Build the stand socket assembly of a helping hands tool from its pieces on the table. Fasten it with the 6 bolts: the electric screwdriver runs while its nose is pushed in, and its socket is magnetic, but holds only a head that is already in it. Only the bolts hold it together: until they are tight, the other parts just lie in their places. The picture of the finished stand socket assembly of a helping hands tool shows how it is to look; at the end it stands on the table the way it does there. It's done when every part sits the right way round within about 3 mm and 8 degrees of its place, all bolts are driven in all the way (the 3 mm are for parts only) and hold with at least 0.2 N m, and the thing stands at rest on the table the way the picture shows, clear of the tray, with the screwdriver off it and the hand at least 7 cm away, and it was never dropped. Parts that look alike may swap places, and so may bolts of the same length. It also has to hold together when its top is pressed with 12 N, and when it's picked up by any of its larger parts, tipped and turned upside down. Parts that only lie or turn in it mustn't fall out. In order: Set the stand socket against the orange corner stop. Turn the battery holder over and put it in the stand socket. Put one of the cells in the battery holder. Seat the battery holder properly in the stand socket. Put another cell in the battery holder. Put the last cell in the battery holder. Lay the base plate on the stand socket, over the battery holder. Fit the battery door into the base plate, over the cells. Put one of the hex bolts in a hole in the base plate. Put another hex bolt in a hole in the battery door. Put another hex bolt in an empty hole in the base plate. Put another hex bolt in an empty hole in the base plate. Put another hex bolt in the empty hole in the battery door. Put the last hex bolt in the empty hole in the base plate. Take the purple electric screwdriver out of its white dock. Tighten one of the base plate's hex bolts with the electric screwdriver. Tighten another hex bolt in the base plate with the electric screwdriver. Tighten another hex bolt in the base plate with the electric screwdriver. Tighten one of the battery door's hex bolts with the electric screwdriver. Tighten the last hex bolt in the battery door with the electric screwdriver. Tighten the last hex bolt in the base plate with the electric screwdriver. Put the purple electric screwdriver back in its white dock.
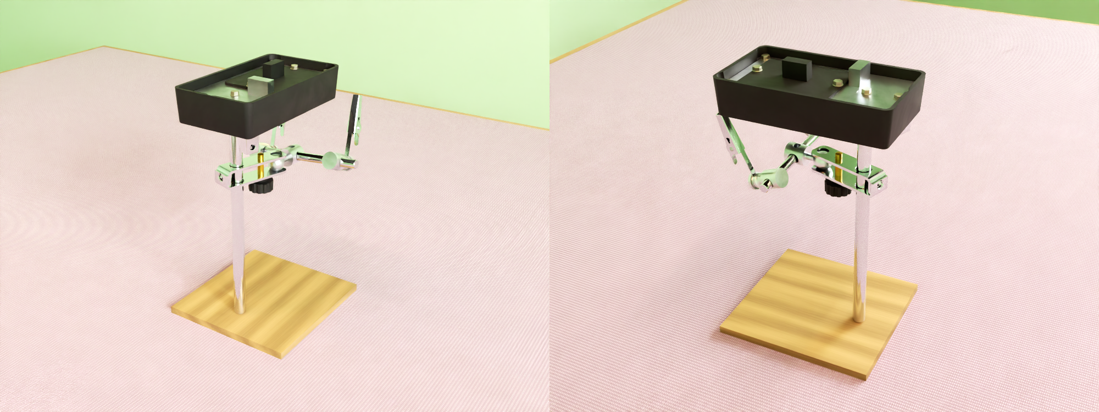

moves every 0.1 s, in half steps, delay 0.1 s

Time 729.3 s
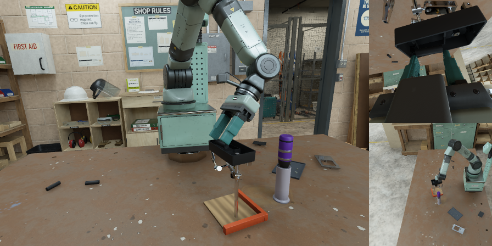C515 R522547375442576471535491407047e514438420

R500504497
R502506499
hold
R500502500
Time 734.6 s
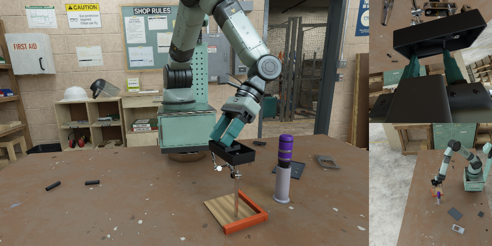C515 R522548375441576473535495407047e514439419

hold
hold
hold
hold
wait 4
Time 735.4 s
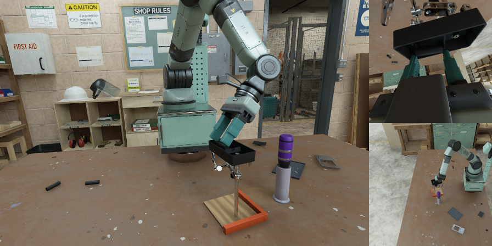C515 R522548375442576471535492407047e514439419

hold
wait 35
R502498499
R502496496498500501500
hold
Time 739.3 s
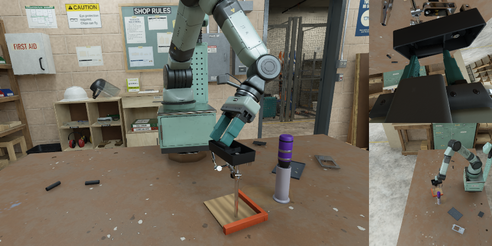C515 R523547375442576471535491407047e514439419

R499502498
hold
hold
hold
